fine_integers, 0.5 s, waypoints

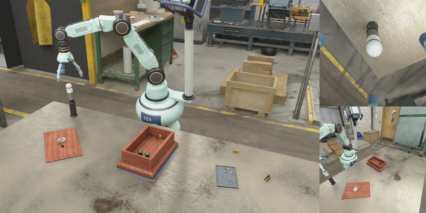R 264 -449 278, 0 1 -100, 49 -87 -1, 142, tips 0 -80 147, 69 40 147, -70 40 147. Base. Camera 1560 698 907, -82 -34 -45, -39 92 2
26386,-44926,27756,-30251,-8006,-96,14210,0,-8040,14682,6933,3997,14726,-6956,4031,14686,0,0,0

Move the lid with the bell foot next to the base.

33514,-44510,24361,-30469,-7217,-33,11537,0,-6584,14601,5598,3219,14652,-5507,3194,14610,-1,0,0
